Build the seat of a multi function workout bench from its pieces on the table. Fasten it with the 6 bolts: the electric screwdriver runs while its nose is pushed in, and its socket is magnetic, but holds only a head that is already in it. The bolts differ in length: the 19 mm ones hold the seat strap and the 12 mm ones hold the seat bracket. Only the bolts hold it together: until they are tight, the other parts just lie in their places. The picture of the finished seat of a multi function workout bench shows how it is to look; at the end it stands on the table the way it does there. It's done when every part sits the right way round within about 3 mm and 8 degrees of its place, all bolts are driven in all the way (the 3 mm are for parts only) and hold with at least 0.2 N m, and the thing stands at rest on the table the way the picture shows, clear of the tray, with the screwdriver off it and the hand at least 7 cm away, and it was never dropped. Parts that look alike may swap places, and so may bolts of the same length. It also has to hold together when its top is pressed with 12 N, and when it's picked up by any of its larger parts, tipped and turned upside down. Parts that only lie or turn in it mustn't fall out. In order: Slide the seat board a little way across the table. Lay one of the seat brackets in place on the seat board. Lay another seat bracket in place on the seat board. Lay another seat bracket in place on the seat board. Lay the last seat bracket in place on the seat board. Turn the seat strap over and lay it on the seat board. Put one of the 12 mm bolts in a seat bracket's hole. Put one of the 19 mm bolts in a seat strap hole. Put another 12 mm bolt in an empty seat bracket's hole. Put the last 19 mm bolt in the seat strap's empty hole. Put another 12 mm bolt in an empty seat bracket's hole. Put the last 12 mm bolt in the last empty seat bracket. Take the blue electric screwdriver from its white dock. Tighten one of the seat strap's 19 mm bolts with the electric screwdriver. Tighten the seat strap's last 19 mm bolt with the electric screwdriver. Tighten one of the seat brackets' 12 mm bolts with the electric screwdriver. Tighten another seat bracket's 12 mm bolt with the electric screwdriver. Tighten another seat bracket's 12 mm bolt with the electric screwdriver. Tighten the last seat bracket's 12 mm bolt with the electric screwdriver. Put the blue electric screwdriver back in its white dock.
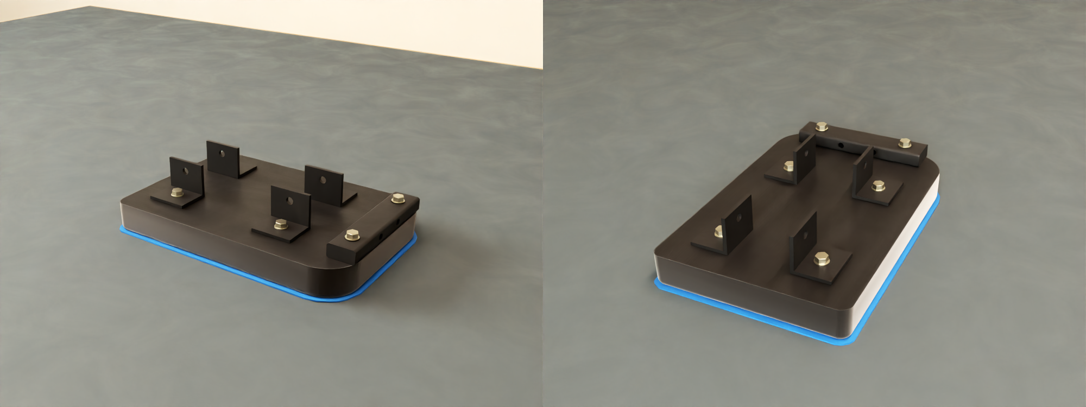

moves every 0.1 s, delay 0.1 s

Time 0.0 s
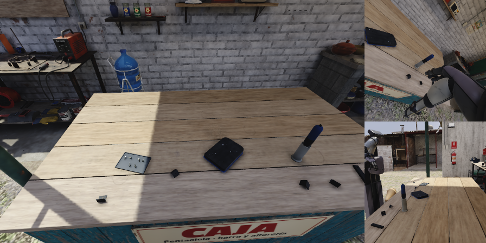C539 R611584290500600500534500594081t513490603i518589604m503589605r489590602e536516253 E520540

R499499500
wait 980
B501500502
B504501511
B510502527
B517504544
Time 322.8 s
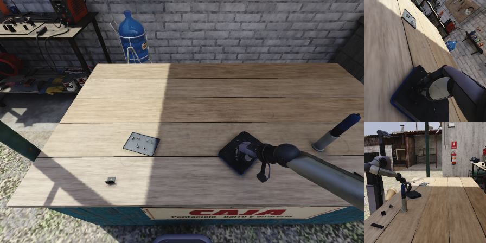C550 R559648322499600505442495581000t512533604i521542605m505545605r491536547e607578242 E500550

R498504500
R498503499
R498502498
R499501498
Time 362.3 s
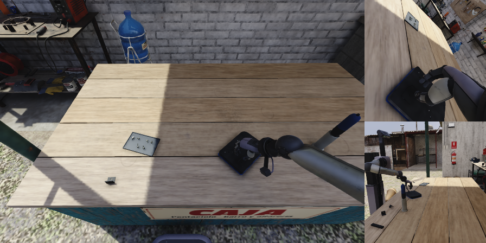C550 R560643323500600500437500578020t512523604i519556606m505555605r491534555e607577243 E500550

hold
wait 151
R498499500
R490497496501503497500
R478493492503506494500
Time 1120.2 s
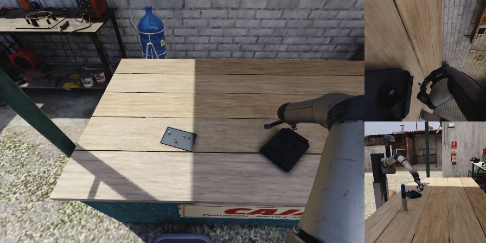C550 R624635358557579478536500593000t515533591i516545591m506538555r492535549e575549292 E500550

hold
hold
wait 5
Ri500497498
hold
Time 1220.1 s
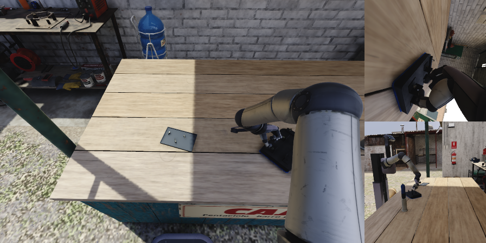C550 R592638336544571445578500563009t514524591i514555592m505537562r491534556e560547298 E500550

R443503505511503508500
R439502504512503509500
R436502504512503509500e481494502
R435502504512504509500
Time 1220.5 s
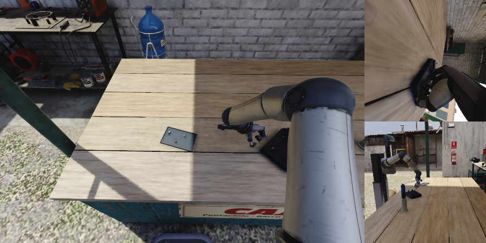C550 R574643334536581453580499560009t514524591i514555592m505537562r491534556e554548295 E500550

R434503505512504509500
R434504505512504509500e477500504
R434504505512504509500
R434505504512504509500
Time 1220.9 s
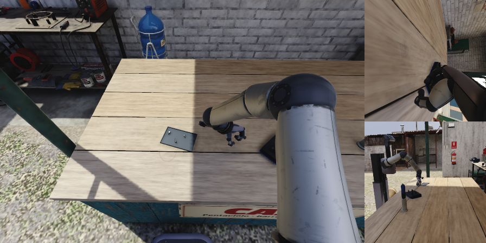C550 R552641340526589464582499557009t514524591i514555592m505537562r491534556e546544300 E500550

R433505504513503509500e472505503
R432503504513503508500
R432502504513503508500
R433501503513504508500e468507500
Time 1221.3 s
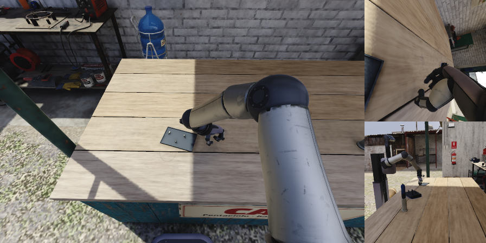C550 R530643342516596476585499553009t514524591i514555592m505537562r491534556e536546301 E500550

R436502502512504508500
R441502502512503508500
R449503502511503507500
R458503501509502505500
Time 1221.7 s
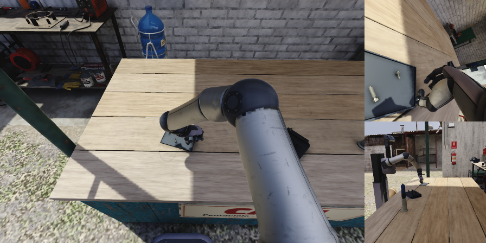C550 R512647340508599488587500550009t514524591i514555592m505537562r491534556e529551297 E500550

R467502501507502504500
R477502501505501503500e488507500
R483501501504501502500
R488501501
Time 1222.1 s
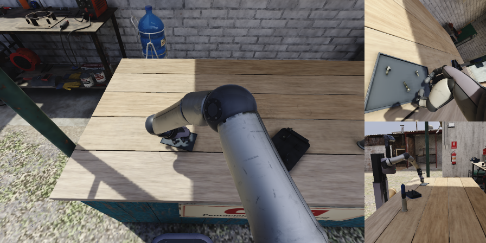C550 R499648341502600497588500547009t514524591i514555592m505537562r491534556e521554296 E500550

R490501501502500501500
R492501501
R495500501501500501500
hold
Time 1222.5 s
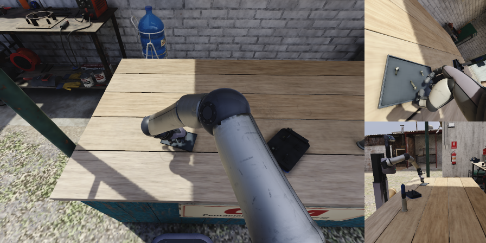C550 R495645345501600499588499547009t514524591i514555592m505537562r491534556e519551300 E500550

hold
R499499499
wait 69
R500500500500503500500
R499503501500509500500
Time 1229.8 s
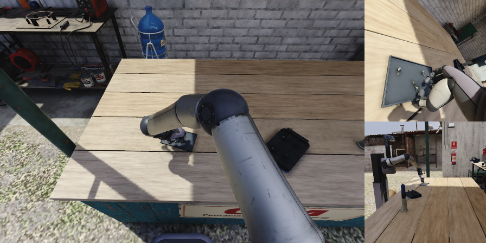C550 R495645346501600499588500547009t514524591i514555592m505537562r491534556e519552300 E500550

R498505502500514500500
R496506503501518500500e495521504
R496507503501518500500
R498508502500514500500e500523505
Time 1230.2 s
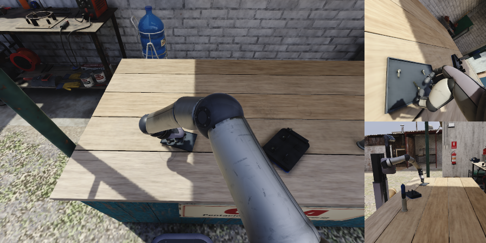C550 R494647346500600500594500533009t514524591i514555592m505537562r491534556e517557301 E500550

R500509502500509500500
R500509501
R500507500
hold
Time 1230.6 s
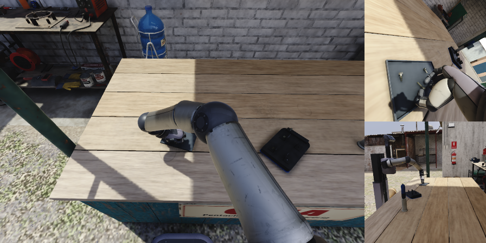C550 R494653343500600500597500523009t514524591i514555592m505537562r491534556e517566297 E500550

hold
hold
Rt500500499
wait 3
Ri500501501
hold
R499501499t500500501
R499502499
R499503499t500504500i500497501
Rt500502499i500499500r500500499
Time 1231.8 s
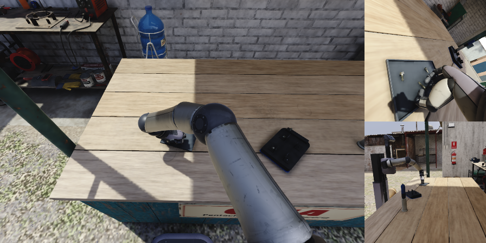C550 R494654343500600500597500523009t514525590i515555591m505537562r491534556e517566298 E500550

Rt501504499i501496499m500500498r500500498
Rt501505498i501495498m500500497
Rr500500498
Rm500500497r500500498
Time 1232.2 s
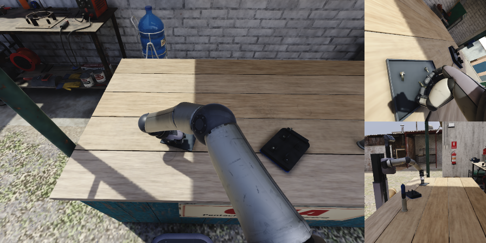C550 R494654343500600500597500523001t515530589i516550589m506537560r491534554e517567298 E500550

R500501499500500500500t500503499i500498500r500500498
Rt500502500i500498501m500500497r500500498
Rt500502500i500497501r500500498
Rt500502500m500500497r500500498
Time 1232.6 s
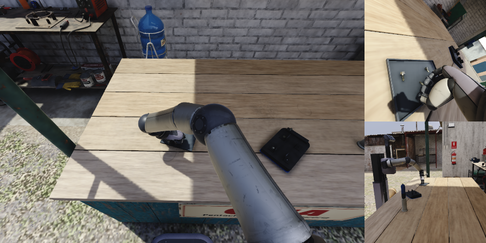C550 R494654343500600500597500523000t515532588i516547588m506537557r491534552e517567298 E500550

R499501499t500503499i500497500r500500498
Rt500504499m500500498r500501498
Ri500497500m500501498r500501498
Rr500501498
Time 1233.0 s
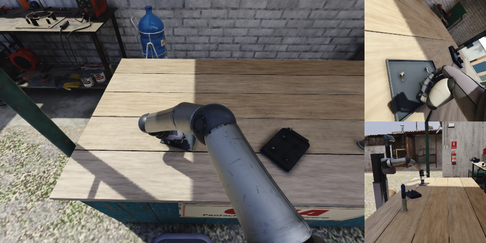C550 R494654343500600500597500522000t515534588i516546589m506537554r491535549e517567298 E500550

hold
Rt501504499i501496499r500501499
Rt500501500i500498500
Rm500500502r500500501
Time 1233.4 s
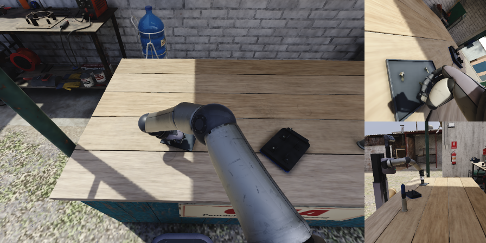C550 R494654343500600500597500522000t515534589i516546590m506538553r491536547e517567298 E500550

Rr500499502
Rm500499502
Rm500499502r500499502
hold
R499500499
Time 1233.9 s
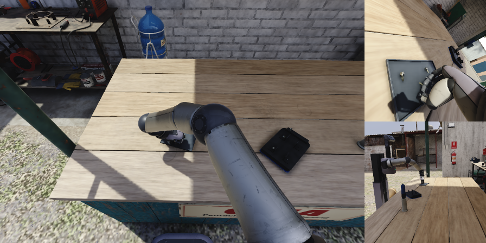C550 R494654343500600500597500522000t515533589i516546590m506537556r491535550e517567298 E500550

R499498499t501502500
R499495498m500501499r500501499
R499491498
R499488499
R499485500t500502499m500500499e505492500
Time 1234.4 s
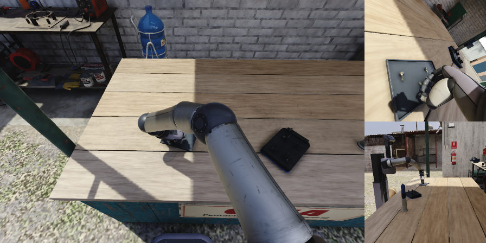C550 R494653343500600500597500523000t515534589i516546591m506537555r491535549e517565297 E500550

R500487500
R500491500
hold
hold
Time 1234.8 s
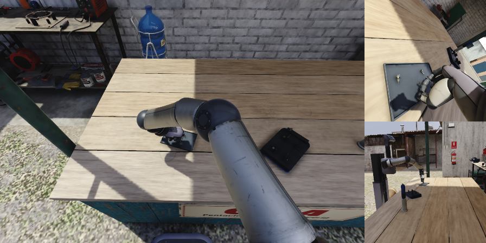C550 R494649343500600500597500523000t515534589i516546591m506537554r491536549e519563297 E500550

Rm500500501
hold
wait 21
Rt499501500
hold
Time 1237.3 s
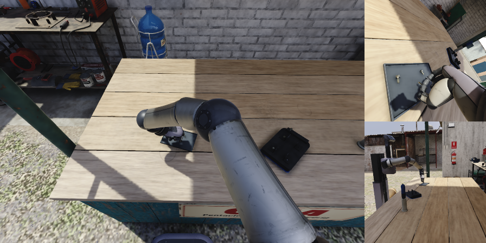C550 R494649343500600500597500523000t515534589i516546591m506537555r491536549e518563297 E500550

Ri501497499
Rt500502499
hold
hold
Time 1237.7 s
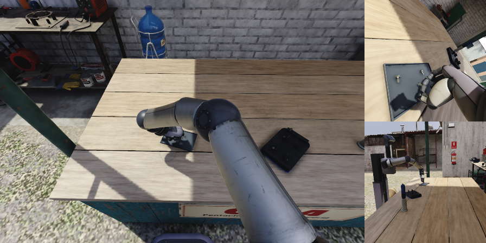C550 R494649343500600500597500523000t514533590i516545591m506537555r491536549e518563297 E500550

hold
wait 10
Ri500497498
hold
Rt501502499
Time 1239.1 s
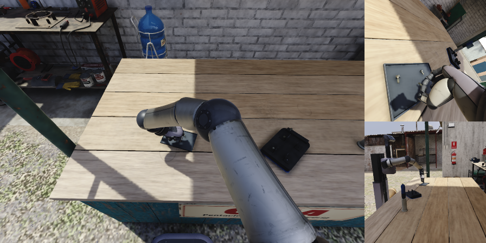C550 R494649343500600500597500523000t514533590i516545591m506537555r491536549e518563297 E500550

hold
hold
hold
hold
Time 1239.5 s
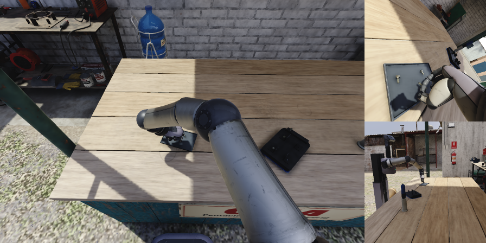C550 R494649343500600500597500523000t515533590i516545591m506537555r491536549e518563297 E500550

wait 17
R505497499499498500500
R515491500498494499500
R528484500497489499500
R541478501495484498500
R550476500494480498500e543463497
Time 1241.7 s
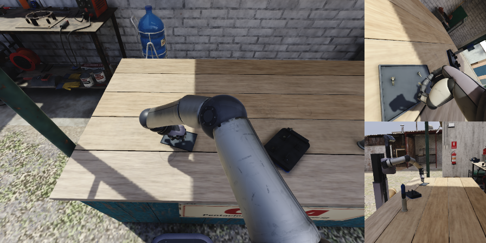C550 R499646343501600498595500530000t515533590i516545591m506537555r491536549e524556297 E500550

R555478500493478497500
R556481500493477496500
R555484499493477496500e544474490
R554487498493477495500
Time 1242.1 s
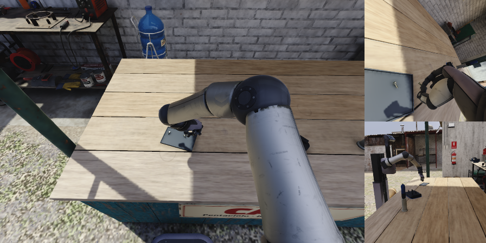C550 R517640343506599491585500553000t515533590i516545591m506537555r491536549e539546295 E500550

R553489498494477495500
R554492498494477494500e540483486
R554493499495477494500
R555495500495477494500
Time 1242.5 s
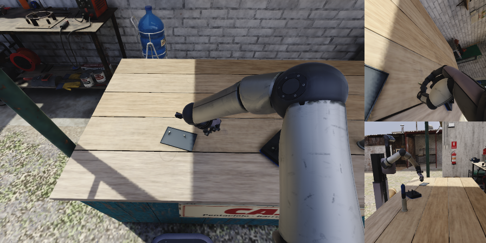C550 R533636343513598487571500571000t515533590i516545591m506537555r491536549e549541292 E500550

R555495499496477494500
R555496498496477494500e537491480
R553496497497477493500
R551497497497478493500
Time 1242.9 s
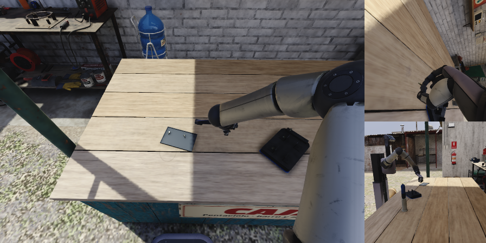C550 R554631347525596487546500589000t515533590i516545591m506537555r491536549e564533289 E500550

R547497497498479493500
R546498498498480494500
R550499498499479493500
R554501498499478493500
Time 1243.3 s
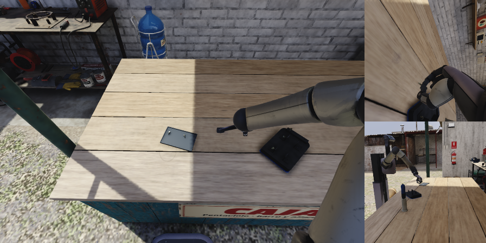C550 R568634343534594491527500596000t515533590i516545591m506537555r491536549e571535280 E500550

R556501497500477492500
R555501497500477492500
R554501497500477492500
R554501497501477492500
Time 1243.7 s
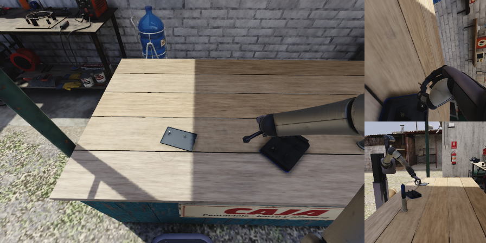C550 R587634342542591500501499600000t515533590i516545591m506537555r491536549e581537272 E500550

R556504497501477492500e542525466
R557506497502477493500
R557506496502477493500e539535463
R556506496503477493500
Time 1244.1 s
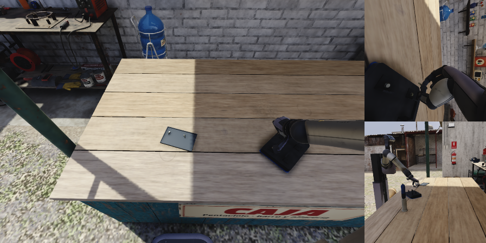C550 R608636342549586515472500596000t515533590i516545591m506537555r491536549e597546259 E500550

R552506497503478493500
R547506497504480494500
R539505498503484495500t500502500e512522491
R530504497503487496500
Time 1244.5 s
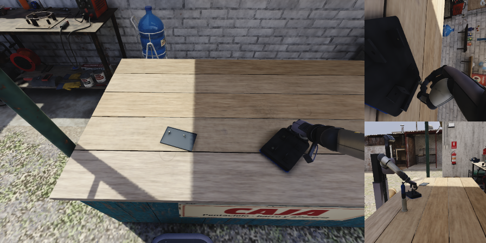C550 R625638342549582530449499586000t515533590i516545591m506537555r491536549e604556252 E500550

R522502499502491497500
R515501500502493498500
R511500500501495498500e499504505
R508500500
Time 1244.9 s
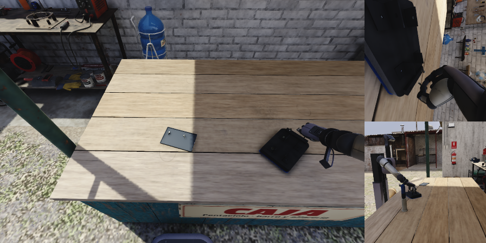C550 R632635347548580537440499580000t515534590i516545591m506537555r491536549e605556257 E500550

R506499500501498499500
R504498500500498499500
hold
hold
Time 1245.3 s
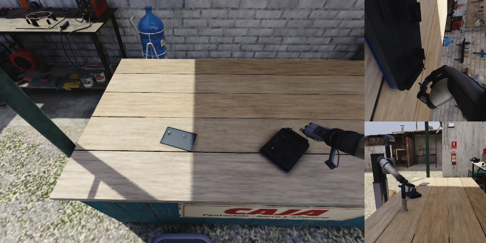C550 R634639342548579539437499578000t515534590i516545591m506537555r491536549e604559253 E500550

hold
hold
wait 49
Rt499502499
hold
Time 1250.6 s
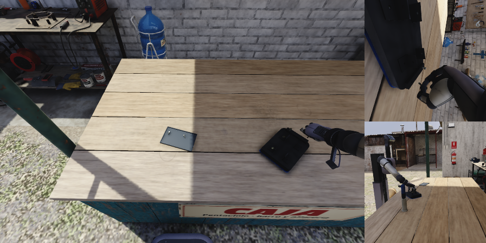C550 R635639342548579539437500578000t515534590i516545591m506537555r491536549e604559254 E500550

hold
hold
hold
hold
hold
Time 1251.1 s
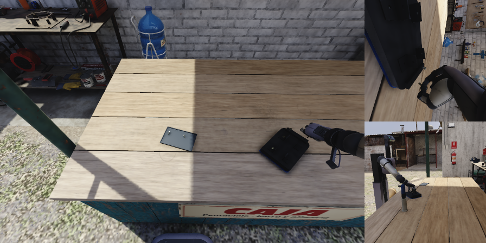C550 R635639342548579539437500578000t514534590i516545591m506537555r491536549e604559254 E500550

Rt500502499
hold
hold
hold
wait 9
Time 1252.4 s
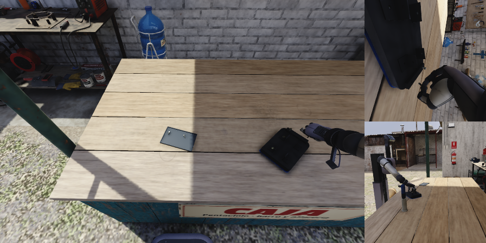C550 R635639342548579539437500578000t514534590i516545591m506537555r491536549e604559254 E500550

hold
hold
Rt501502499
hold
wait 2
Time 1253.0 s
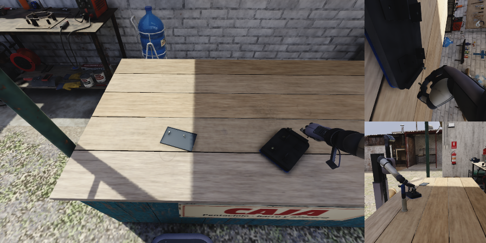C550 R635639342548579539437500578000t515534590i516545591m506537555r491536549e604559254 E500550

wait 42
R499500499501500499500
R500503500505500495500i501496497m500500499
R500506501509500490500t500503499r500500499e512526477
R500507501510500488500
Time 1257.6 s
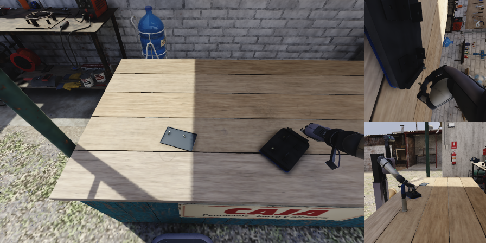C550 R635639342550577541437500578000t515534590i516545591m506537555r491536549e606562250 E500550

R499507500509500489500
R498506500507500491500m500500499
R498505500506500493500
R499503501504500495500
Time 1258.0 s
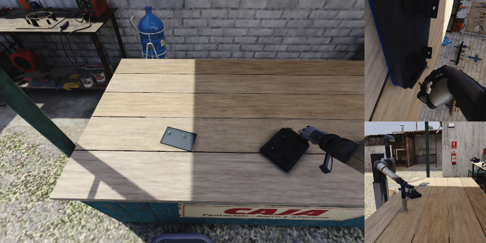C550 R635641343558566548437499578000t515534590i516545591m506537554r491536548e609573243 E500550

R499502500503500496500
hold
hold
hold
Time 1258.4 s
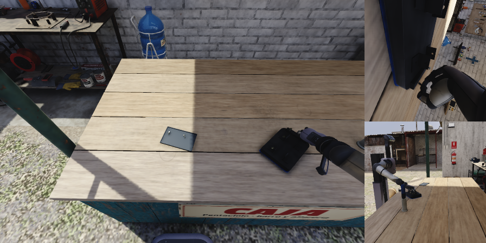C550 R635642343561562550437500578000t515534590i516545591m506537554r491536548e610577240 E500550

hold
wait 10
Rt501503499
hold
hold
